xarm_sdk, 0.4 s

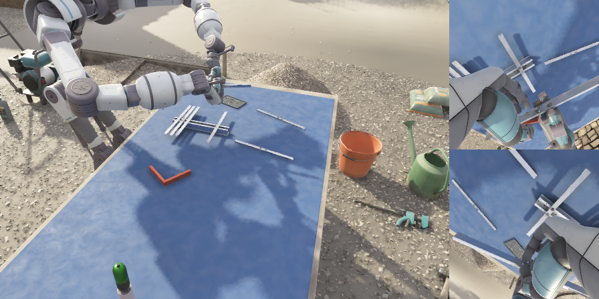R 767 5 239, -1 100 0, 7 0 -100, 1, tips 24 41 133, 28 70 136, 9 56 79. L 716 9 237, 13 -99 -2, -7 -3 100, 32, tips 21 -32 153, 33 -84 155, 9 -84 154. Base. Camera 1241 -1423 968, -24 77 -59, 95 31 2
right.set_servo_cartesian([767.0, 4.9, 239.3, -89.9, -4.2, 0.6])
right.set_gripper_position(10)
right.move_thumb(23.8, 41.2, 133.5)
right.move_index(27.6, 70.4, 135.8)
right.move_middle(8.5, 55.5, 78.9)
left.set_servo_cartesian([716.1, 9.0, 236.6, 91.2, -4.4, 7.1])
left.set_gripper_position(227)
left.move_thumb(21.1, -31.9, 153.0)
left.move_index(33.4, -84.0, 154.7)
left.move_middle(8.8, -84.2, 154.3)
base.move(0.0, 0.0, 0.0)

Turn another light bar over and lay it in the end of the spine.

right.set_servo_cartesian([766.9, 4.9, 239.5, -90.0, -4.2, 0.6])
right.set_gripper_position(4)
right.move_thumb(25.8, 46.1, 131.5)
right.move_index(28.3, 65.4, 133.2)
right.move_middle(8.5, 55.6, 78.8)
left.set_servo_cartesian([716.4, 4.0, 236.6, 91.2, -4.4, 7.1])
left.set_gripper_position(226)
left.move_thumb(21.0, -32.0, 153.0)
left.move_index(33.5, -84.2, 154.8)
left.move_middle(8.8, -84.1, 154.3)
base.move(0.0, -0.1, 0.0)
